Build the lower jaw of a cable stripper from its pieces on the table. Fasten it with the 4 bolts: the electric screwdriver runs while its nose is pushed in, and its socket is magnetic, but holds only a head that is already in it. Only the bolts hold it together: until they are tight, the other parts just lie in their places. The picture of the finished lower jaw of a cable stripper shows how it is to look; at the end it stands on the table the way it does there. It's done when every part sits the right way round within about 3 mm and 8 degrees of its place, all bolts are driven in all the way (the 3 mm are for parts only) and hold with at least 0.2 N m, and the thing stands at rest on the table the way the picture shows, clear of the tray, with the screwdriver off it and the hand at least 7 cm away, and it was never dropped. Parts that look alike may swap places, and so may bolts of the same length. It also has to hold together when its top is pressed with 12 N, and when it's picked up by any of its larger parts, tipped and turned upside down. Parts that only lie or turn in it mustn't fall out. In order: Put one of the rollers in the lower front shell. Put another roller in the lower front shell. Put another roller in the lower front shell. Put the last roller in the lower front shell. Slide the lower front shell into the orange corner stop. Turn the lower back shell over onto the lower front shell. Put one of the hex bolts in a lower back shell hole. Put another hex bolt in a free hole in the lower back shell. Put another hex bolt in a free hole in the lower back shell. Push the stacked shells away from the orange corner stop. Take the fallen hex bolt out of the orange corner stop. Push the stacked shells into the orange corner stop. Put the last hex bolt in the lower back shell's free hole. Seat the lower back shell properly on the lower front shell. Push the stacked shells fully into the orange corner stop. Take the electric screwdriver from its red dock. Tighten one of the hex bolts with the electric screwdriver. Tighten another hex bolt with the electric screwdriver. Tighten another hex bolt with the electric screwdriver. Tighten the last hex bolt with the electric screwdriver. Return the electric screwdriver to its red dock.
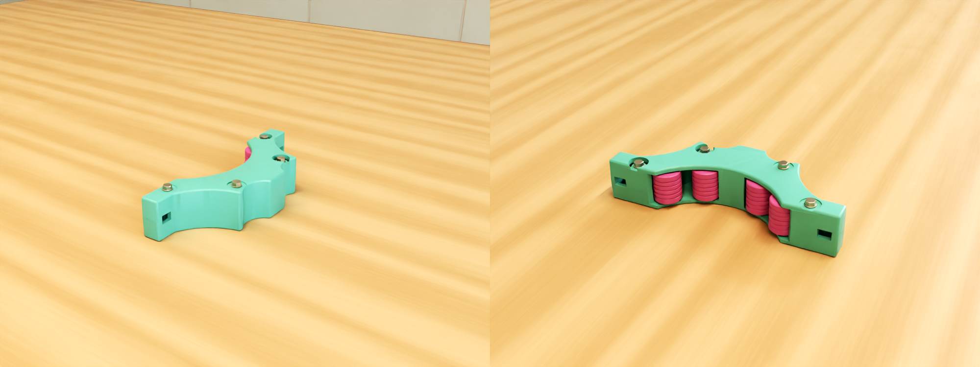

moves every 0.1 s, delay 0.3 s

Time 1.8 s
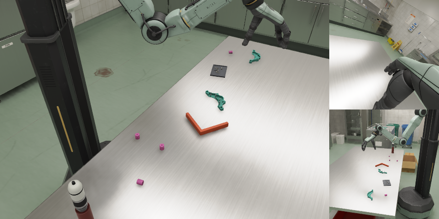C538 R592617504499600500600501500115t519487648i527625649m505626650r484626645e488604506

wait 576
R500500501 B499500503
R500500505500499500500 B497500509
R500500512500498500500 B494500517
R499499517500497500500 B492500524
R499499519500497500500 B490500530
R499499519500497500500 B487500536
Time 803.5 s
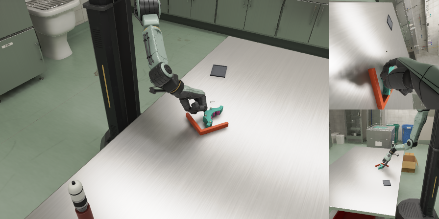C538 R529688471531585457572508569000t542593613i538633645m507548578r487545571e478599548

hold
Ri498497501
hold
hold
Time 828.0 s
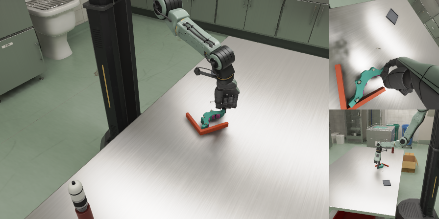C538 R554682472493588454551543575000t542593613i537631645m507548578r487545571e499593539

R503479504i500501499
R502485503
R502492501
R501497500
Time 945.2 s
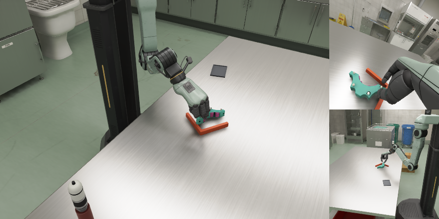C538 R532678469522597505559491419009t520536649i521576650m508552589r487548580e477666561

hold
hold
hold
hold
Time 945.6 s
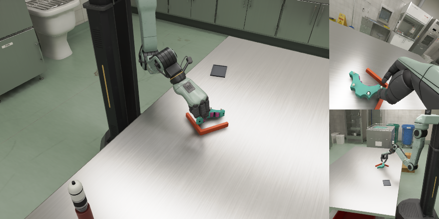C538 R532678469522597505559491419009t520536649i521576650m508552589r487548580e477666561

hold
hold
hold
hold
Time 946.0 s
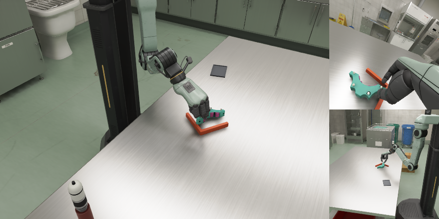C538 R532678469522597505559491419009t520536649i521576650m508552589r487548580e477666561

hold
hold
hold
hold
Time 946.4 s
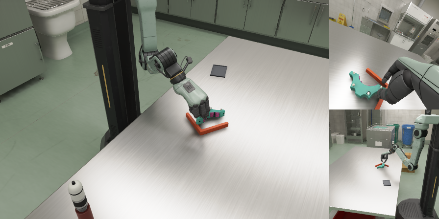C538 R532678469522597505559491419009t520536649i521576650m508552589r487548580e477666561

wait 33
R500501500
R500503500
R499505500500501500500
R499507500
R499508500
R499508499
R499508498
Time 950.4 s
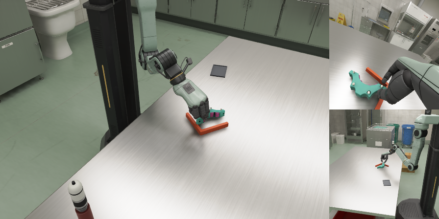C538 R531680469522597505558491419009t520536649i521576650m508552589r487548580e477667562

R500508498
R500507498
R500505499
R500503499
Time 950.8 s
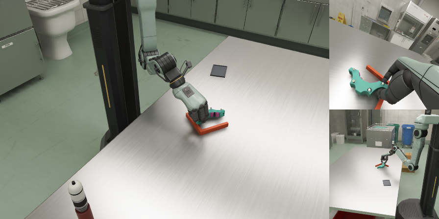C538 R531684468522597505558491419009t520536649i521576650m508552589r487548580e476667563

hold
hold
hold
hold
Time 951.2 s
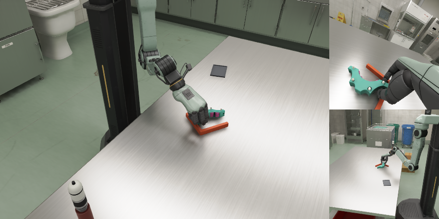C538 R531685468522597505558491419009t520536649i521576650m508552589r487548580e476667563

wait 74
Rt500502500i500499500
Rt500506499i501495499m500500499r500500499
R500501499t500508498i501493498m500500496r500500496
Rt500499500i500500501m500500501r499500500
R499501499r500500502
R499502499i500503501
hold
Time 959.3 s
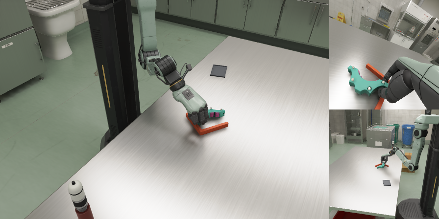C538 R531686467522597505558491419003t520540648i521572650m508552587r487548578e476667563

hold
Rt499500501i500498500
Rt499501500i500496499m500500499r500500499
Rt499505499i500493498m500500497r500500497
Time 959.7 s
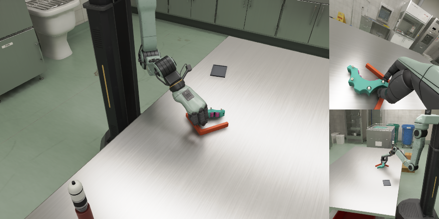C538 R531686467522597505558491419006t521538648i521575651m508552590r487548580e476667563

Rt499507498i501493498m500499496r500500496
Rm500500496r500500496
Rm500500496r500500496
Rm500500496r500500497
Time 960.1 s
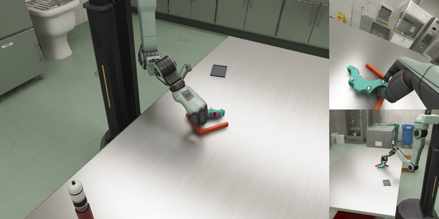C538 R531686467522597505558491419000t520541648i522570649m508552587r487548577e476667563

Rm500500496r500500497
Rm500500496r500501497
Rm500500497
Rm500501497r500501498
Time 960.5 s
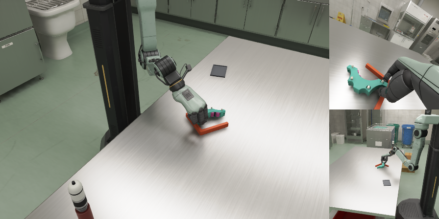C538 R531686467522597505558491419000t520543648i522568649m508552582r487549573e476667563

Rt500504499r499501498
hold
Ri500496499
Rr500501500
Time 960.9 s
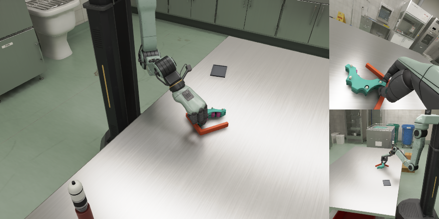C538 R531686467522597505558491419000t520542648i522569649m509554579r487550570e476667563

hold
Rt500503500
hold
Rt500503499
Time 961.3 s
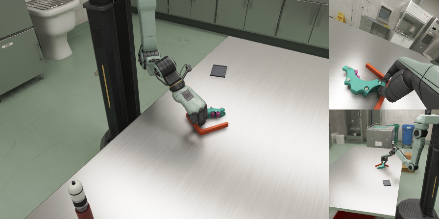C538 R531686467522597505558491419000t520544647i522567649m509554578r486551569e476667563

Rt500503499i500497499
hold
hold
hold
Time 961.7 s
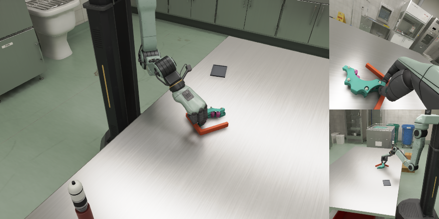C538 R531686467522597505558491419000t520545648i522567649m509554578r486551569e476667563

hold
Ri500498500
hold
hold
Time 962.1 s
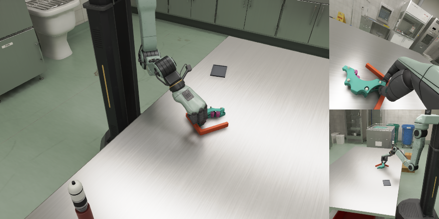C538 R531686467522597505558491419000t520546647i522566649m509553578r486551569e476667563

Rt500503499
Ri501497499
hold
Rt500502500
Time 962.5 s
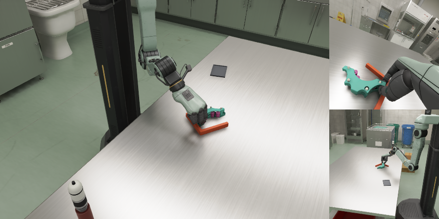C538 R531686467522597505558491419000t520546647i522566649m509553578r486551569e476667563

hold
hold
Rt500503499
hold
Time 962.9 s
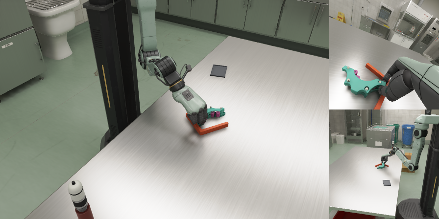C538 R531686467522597505558491419000t520546648i523565649m509554578r486551569e476667563

hold
hold
hold
hold
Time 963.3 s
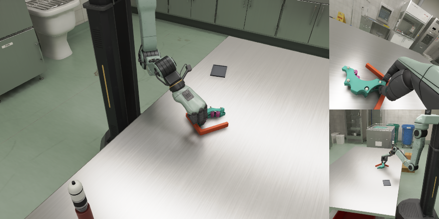C538 R531686467522597505558491419000t520546647i523565649m509553578r486551569e476667563

hold
hold
hold
hold
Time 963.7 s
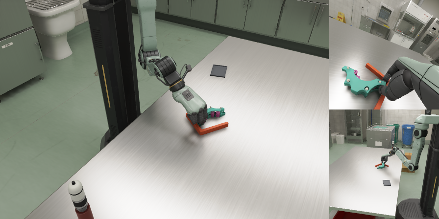C538 R531686467522597505558491419000t520547647i523565649m509553578r486551569e476667563

hold
hold
hold
hold
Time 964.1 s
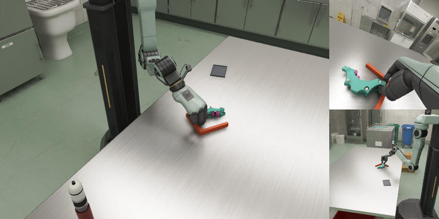C538 R531686467522597505558491419000t520547647i523565649m509553578r486551569e476667563

hold
hold
hold
hold
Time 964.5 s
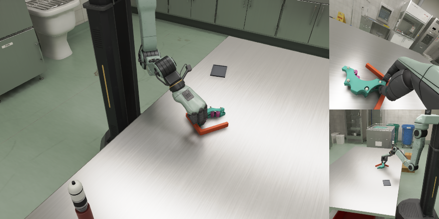C538 R531686467522597505558491419000t520547647i523565649m509553578r486551569e476667563

hold
hold
hold
hold
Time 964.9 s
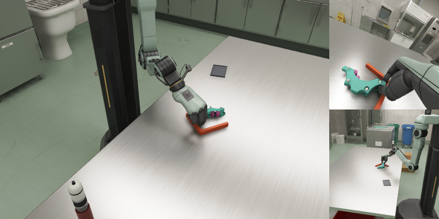C538 R531686467522597505558491419000t520547647i523565649m509553578r486551569e476667563

hold
hold
hold
hold
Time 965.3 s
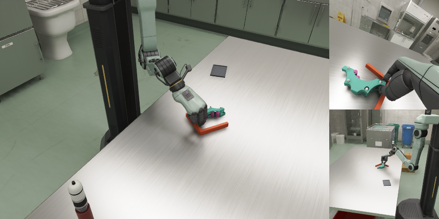C538 R531686467522597505558491419000t520547647i523565649m509553578r486551569e476667563

hold
hold
Ri500497499
hold
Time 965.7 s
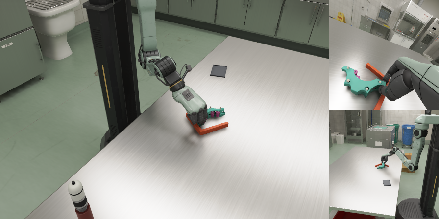C538 R531686467522597505558491419000t520547647i523565649m509553578r486551569e476667563

hold
hold
hold
hold
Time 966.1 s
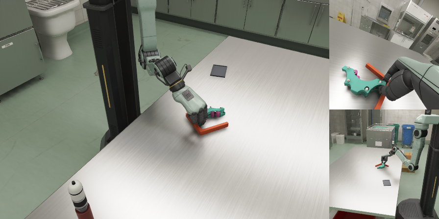C538 R531686467522597505558491419000t520547647i522565649m509553578r486551569e476667563

hold
hold
hold
hold
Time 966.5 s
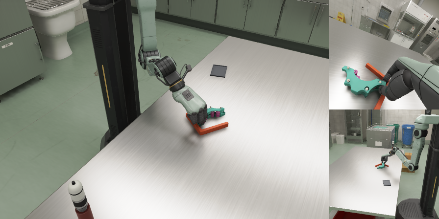C538 R531686467522597505558491419000t520546647i522565649m509553578r486551569e476667563

hold
hold
hold
hold
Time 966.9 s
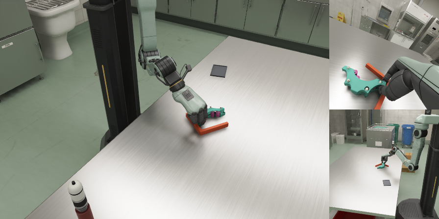C538 R531686467522597505558491419000t520546647i522565649m509553578r486551569e476667563

hold
Rt501502500
hold
hold
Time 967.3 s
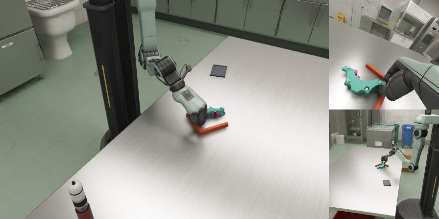C538 R531686467522597505558491419000t520546647i522565649m509553578r486551569e476667563

hold
Rt500503499
hold
hold
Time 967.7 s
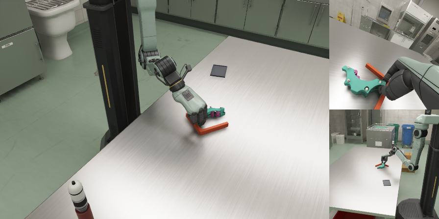C538 R531686467522597505558491419000t521546648i522565649m509553578r486551569e476667563

hold
hold
hold
hold
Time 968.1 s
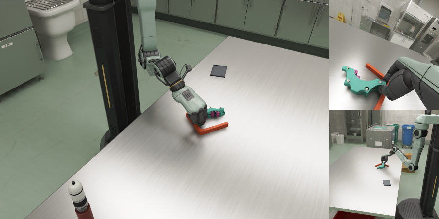C538 R531686467522597505558491419000t520547648i522565649m509553578r486551569e476667563

hold
hold
hold
hold
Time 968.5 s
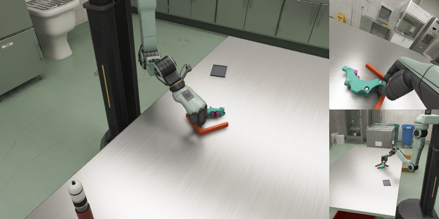C538 R531686467522597505558491419000t520547648i522565649m509553578r486551569e476667563

hold
hold
hold
hold
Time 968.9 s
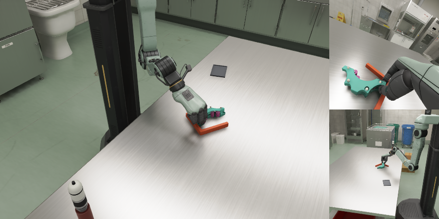C538 R531686467522597505558491419000t520547648i522565649m509553578r486551569e476667563

hold
hold
hold
hold
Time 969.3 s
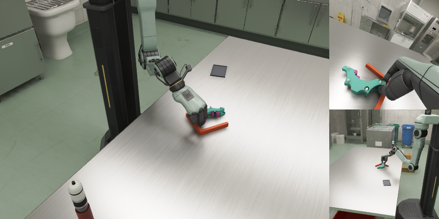C538 R531686467522597505558491419000t520547648i522565649m509553578r486551569e476667563

hold
hold
hold
hold
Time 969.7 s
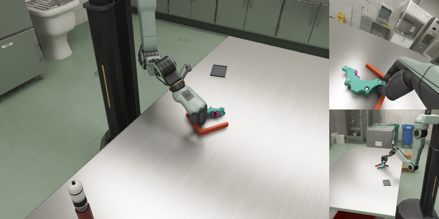C538 R531686467522597505558491419000t520547648i522565649m509553578r486551569e476667563

hold
hold
hold
hold
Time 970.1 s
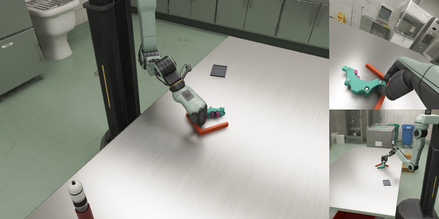C538 R531686467522597505558491419000t520547648i522565649m509553578r486551569e476667563

hold
hold
hold
hold
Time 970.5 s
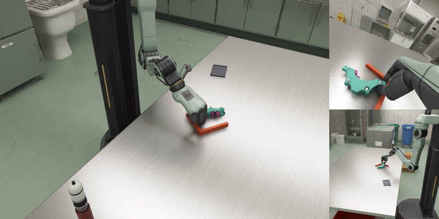C538 R531686467522597505558491419000t520547648i522565649m509553578r486551569e476667563

hold
hold
hold
hold
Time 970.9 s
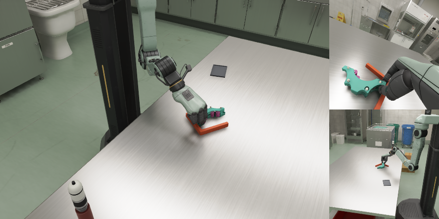C538 R531686467522597505558491419000t520547648i522565649m509553578r486551569e476667563

hold
hold
hold
hold
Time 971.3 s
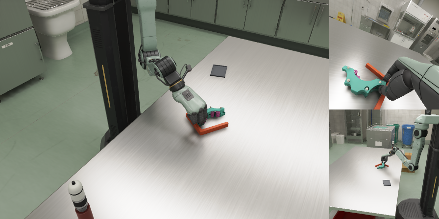C538 R531686467522597505558491419000t520547648i522565649m509553578r486551569e476667563

hold
hold
hold
hold
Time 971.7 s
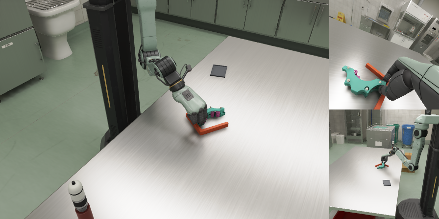C538 R531686467522597505558491419000t520547648i522565649m509553578r486551569e476667563

hold
hold
hold
hold
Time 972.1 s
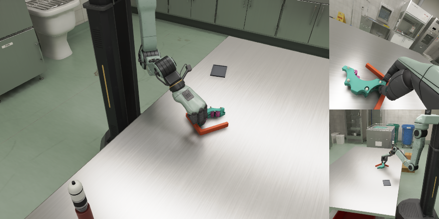C538 R531686467522597505558491419000t520547648i522565649m509553578r486551569e476667563

hold
hold
hold
hold
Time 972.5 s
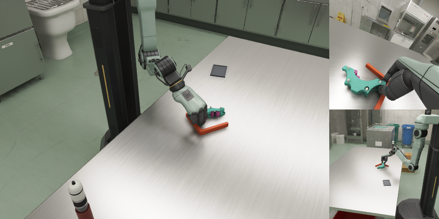C538 R531686467522597505558491419000t520547648i522565649m509553578r486551569e476667563

hold
hold
hold
hold
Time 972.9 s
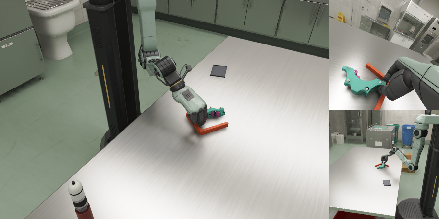C538 R531686467522597505558491419000t520547648i522565649m509553578r486551569e476667563

hold
hold
hold
hold
